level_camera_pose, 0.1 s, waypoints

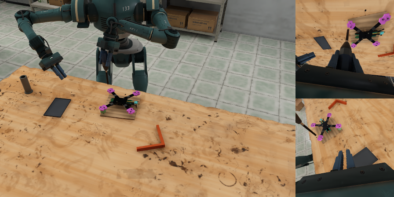R -446 733 1075, 58 72 -38, -55 0 -84, 10. L -225 672 1110, -25 90 -37, 83 0 -55, 34. Base. Camera 905, 0 63 77, 100 0 0
R389683519558572462445500416010 L444668528475590463583500445034 B500500500

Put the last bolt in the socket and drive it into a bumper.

R385681521542586472444501417010 L446673529476590464583500445000
